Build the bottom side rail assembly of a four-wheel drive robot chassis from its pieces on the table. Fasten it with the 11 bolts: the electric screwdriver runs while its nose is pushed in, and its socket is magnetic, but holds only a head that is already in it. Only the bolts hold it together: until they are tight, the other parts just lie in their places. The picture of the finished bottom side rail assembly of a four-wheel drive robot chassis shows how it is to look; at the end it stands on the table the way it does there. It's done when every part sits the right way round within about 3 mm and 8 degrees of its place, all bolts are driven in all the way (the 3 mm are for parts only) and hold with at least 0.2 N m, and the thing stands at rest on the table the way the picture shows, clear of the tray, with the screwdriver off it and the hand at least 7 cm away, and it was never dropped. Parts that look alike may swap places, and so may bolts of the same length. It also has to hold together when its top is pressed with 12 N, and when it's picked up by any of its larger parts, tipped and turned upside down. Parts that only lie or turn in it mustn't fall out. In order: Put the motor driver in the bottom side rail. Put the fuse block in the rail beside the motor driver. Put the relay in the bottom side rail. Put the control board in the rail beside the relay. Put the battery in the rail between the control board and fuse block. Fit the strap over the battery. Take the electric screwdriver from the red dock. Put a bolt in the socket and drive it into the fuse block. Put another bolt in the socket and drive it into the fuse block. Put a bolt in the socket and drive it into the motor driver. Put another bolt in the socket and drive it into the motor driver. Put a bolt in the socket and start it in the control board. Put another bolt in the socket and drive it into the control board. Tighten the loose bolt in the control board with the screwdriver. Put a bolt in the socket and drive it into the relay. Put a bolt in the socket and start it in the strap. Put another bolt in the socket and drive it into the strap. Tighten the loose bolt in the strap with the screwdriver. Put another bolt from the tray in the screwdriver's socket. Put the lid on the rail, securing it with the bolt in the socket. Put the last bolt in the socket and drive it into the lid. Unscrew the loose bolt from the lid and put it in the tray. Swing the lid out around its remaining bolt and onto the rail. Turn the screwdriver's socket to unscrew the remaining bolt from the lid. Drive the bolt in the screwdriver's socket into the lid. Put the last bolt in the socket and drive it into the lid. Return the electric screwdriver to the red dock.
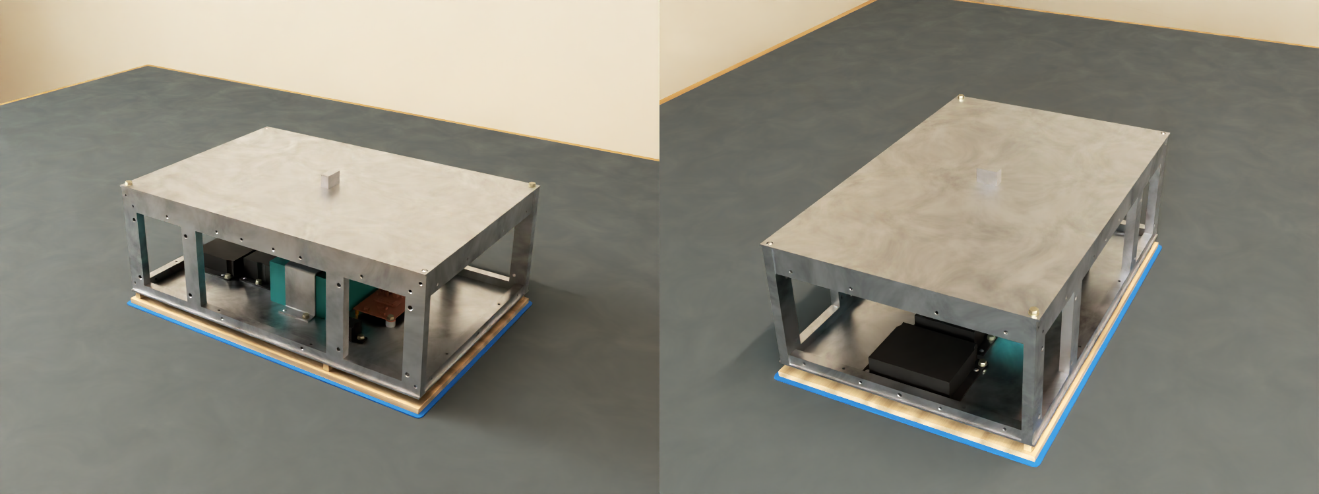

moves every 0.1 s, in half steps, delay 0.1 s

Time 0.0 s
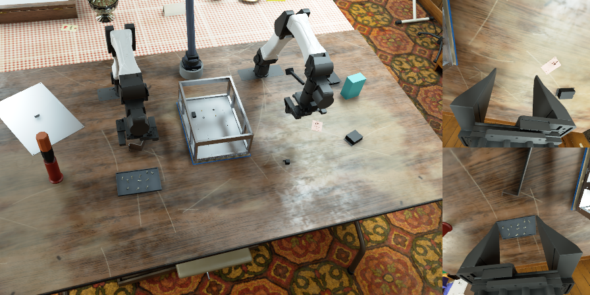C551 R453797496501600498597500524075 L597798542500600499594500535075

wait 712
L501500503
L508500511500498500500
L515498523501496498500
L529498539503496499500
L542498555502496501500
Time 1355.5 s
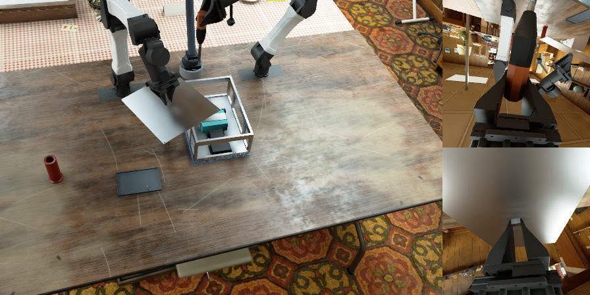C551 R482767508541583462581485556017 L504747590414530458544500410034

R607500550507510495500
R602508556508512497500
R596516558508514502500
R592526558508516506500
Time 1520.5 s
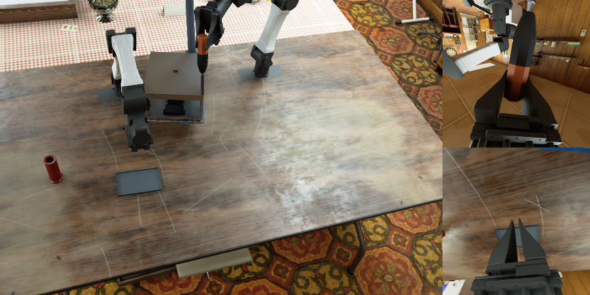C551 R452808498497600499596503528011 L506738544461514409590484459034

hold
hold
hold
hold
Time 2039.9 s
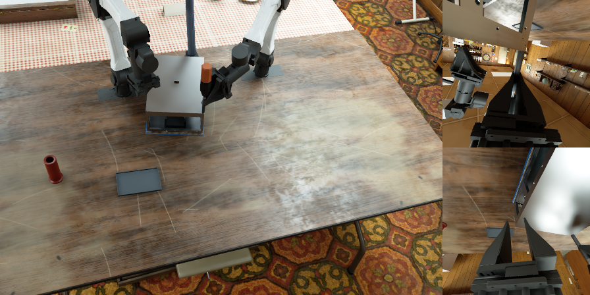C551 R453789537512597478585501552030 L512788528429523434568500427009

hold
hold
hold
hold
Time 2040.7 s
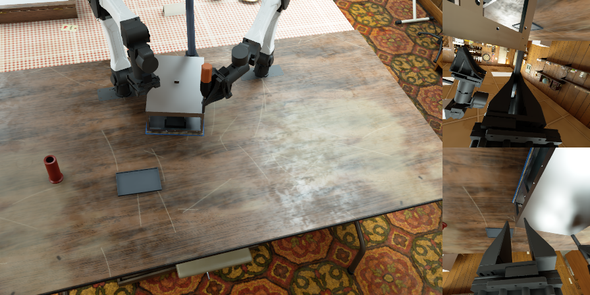C551 R453789537512597478585501552030 L512788528429523434568500427009

L498500504501494503500
L497500501502492501500
L497500501502490501500
hold
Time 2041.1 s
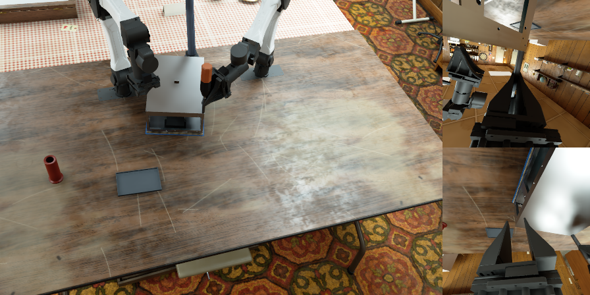C551 R453789537512597478585501552030 L512788528432523431571500430009

hold
hold
hold
hold
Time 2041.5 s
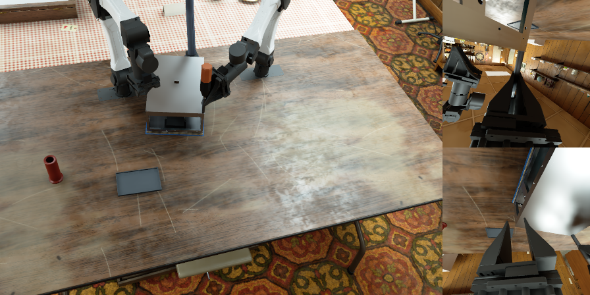C551 R453789537512597478585501552030 L512788528434523428574500432009

hold
hold
hold
hold
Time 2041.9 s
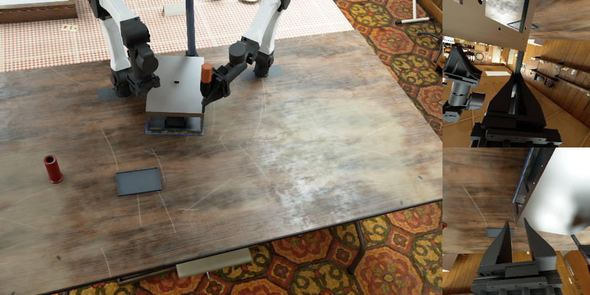C551 R453789537512597478585501552030 L512788528434523428574500432009

hold
hold
hold
hold
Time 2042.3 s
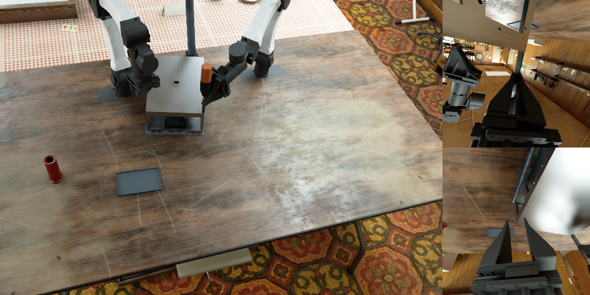C551 R453789537512597478585501552030 L512788528434523428574500432009

hold
hold
hold
hold
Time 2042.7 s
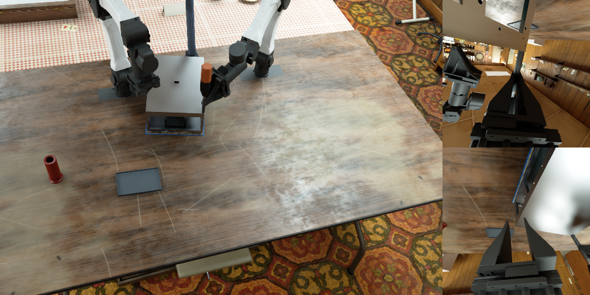C551 R453789537512597478585501552030 L512788528434523428574500432009

hold
hold
L497498501499500502500
L497498501501496503500
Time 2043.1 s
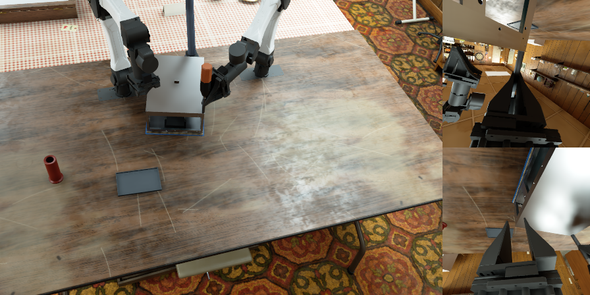C551 R453789537512597478585501552030 L512788528434523428574500432009

L499498502501492503500
L499498502501490503500
L499498502501492503500
hold
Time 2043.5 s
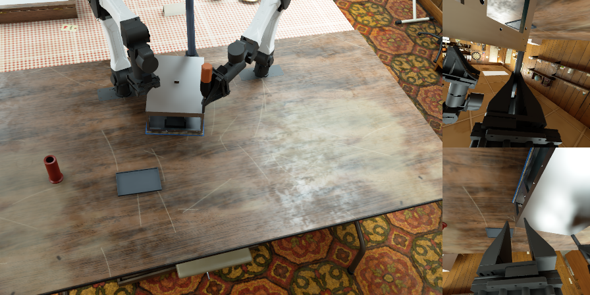C551 R453789537512597478585501552030 L512788528437523425577500436010

L497500501
hold
hold
hold
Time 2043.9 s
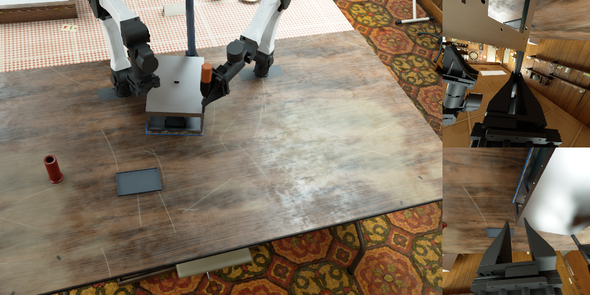C551 R453789537512597478585501552030 L512788528439523424578500437011

hold
hold
hold
hold
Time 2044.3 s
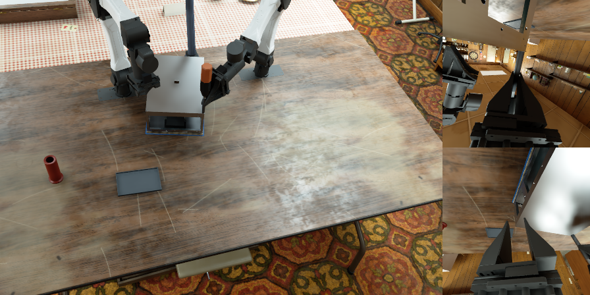C551 R453789537512597478585501552030 L512788528439523424578500437011

hold
hold
hold
hold
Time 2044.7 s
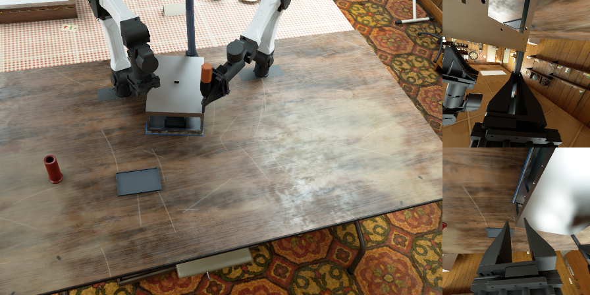C551 R453789537512597478585501552030 L512788528439523424578500437011

hold
hold
hold
hold
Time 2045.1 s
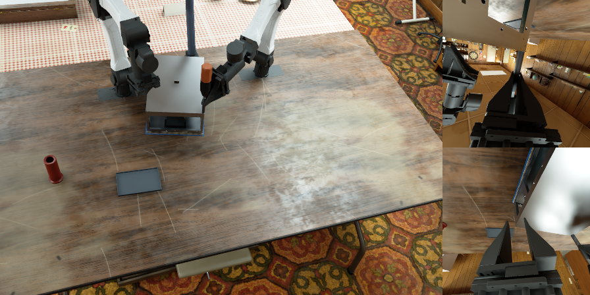C551 R453789537512597478585501552030 L512788528439523424578500437011

L497498501500498500500
L499498502501494503500
L499498502501490503500
L499498502501490503500
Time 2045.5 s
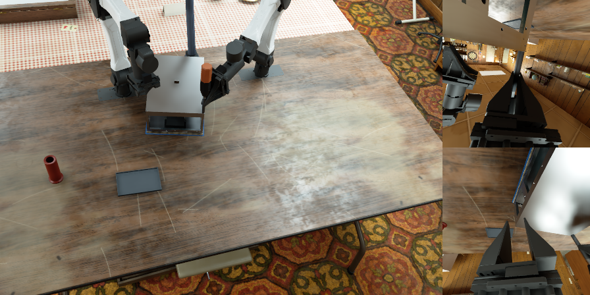C551 R453789537512597478585501552030 L512788528440523423579500439011

L499498502501492503500
hold
hold
hold
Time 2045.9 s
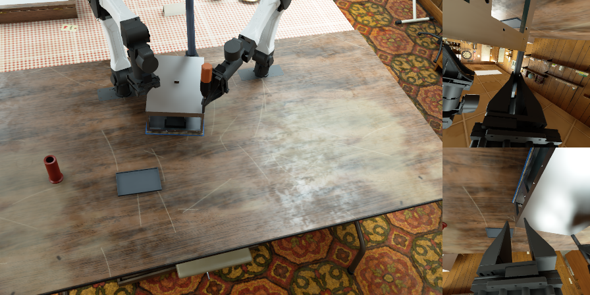C551 R453789537512597478585501552030 L512788529444523420582500443011

hold
hold
hold
hold
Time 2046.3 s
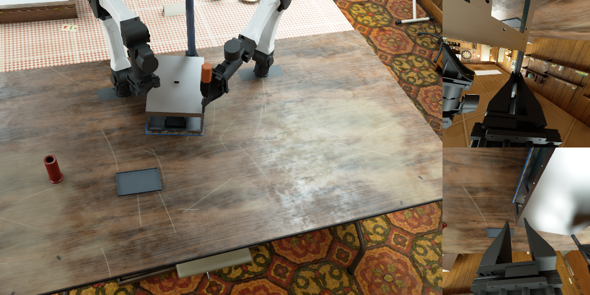C551 R453789537512597478585501552030 L512788529444523420582500443011

hold
hold
hold
hold
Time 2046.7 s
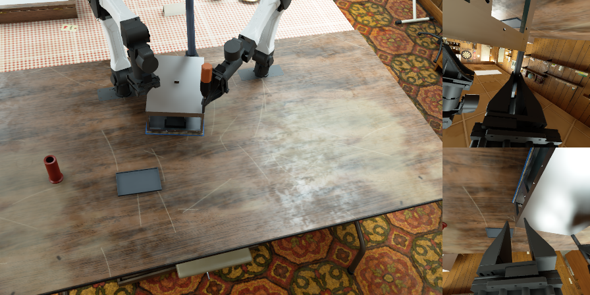C551 R453789537512597478585501552030 L512788529444523420582500443011

hold
hold
hold
hold
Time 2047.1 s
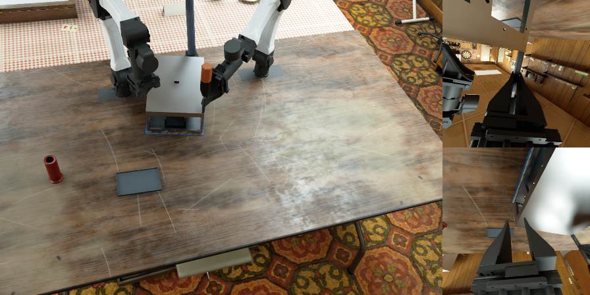C551 R453789537512597478585501552030 L512788529444523420582500443011

hold
hold
L497498501502498501500
L497498501502494501500
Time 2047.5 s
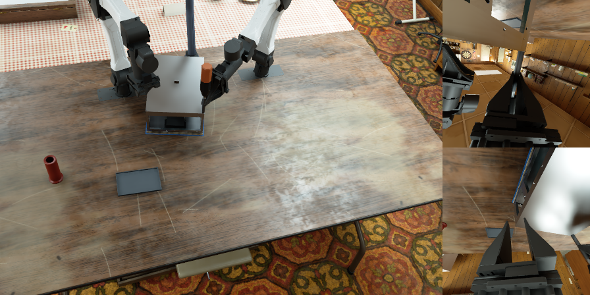C551 R453789537512597478585501552030 L512788529444523420582500443011

L497496501501490503500
L497496501501490503500
L497496501501492503500
hold
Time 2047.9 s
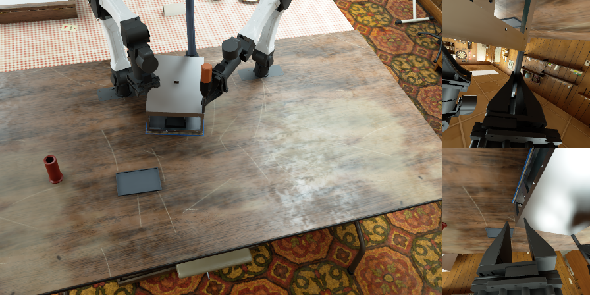C551 R453789537512597478585501552030 L512788529449523417585500447011

hold
hold
hold
hold
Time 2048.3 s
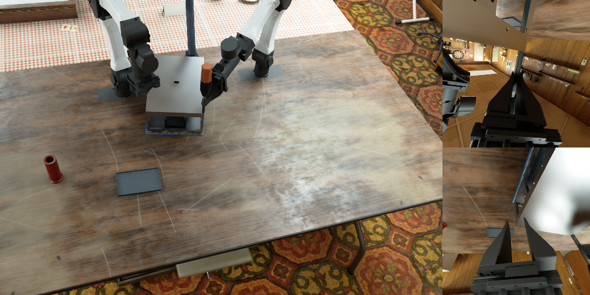C551 R453789537512597478585501552030 L512788529450523416586500449010

hold
hold
hold
hold
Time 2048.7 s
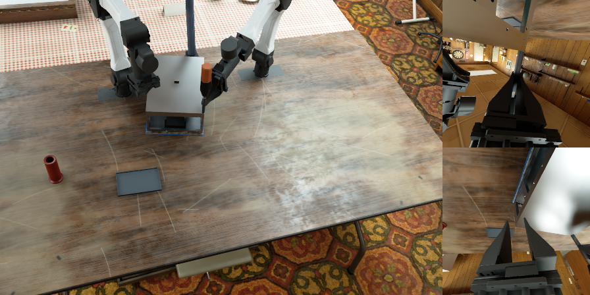C551 R453789537512597478585501552030 L512788529450523416586500449010

hold
hold
hold
hold
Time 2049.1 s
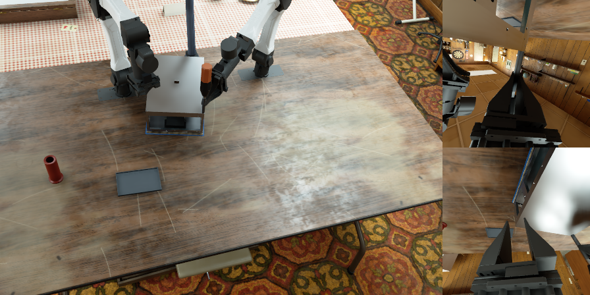C551 R453789537512597478585501552030 L512788529450523416586500449010

hold
hold
hold
hold
